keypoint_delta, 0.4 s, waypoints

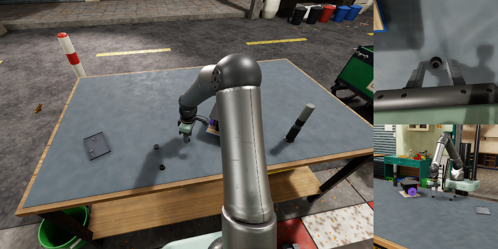R 6 670 567, 0 100 0, -34 0 -94, 42. Base. Camera 694, 0 71 70, 100 0 0

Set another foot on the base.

R500507500500500500500500500
